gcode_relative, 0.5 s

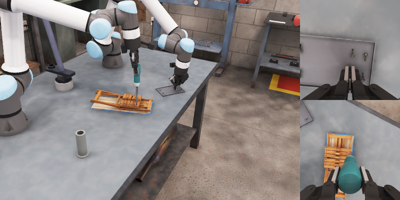R 497 -29 247, 12 7 -99, 43 -90 -1, 34. L 591 289 30, -17 11 -98, 55 84 0, 2. Camera 1077 -1069 772, -38 78 -51, 89 45 3

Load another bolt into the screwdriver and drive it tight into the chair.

T1 G91 G1 X-0.2 Y1.8 Z-9.1 A0.0 B0.0 C0.0 S0.0
T2 G91 G1 X0.0 Y0.0 Z0.0 A0.0 B0.0 C0.0 S0.0
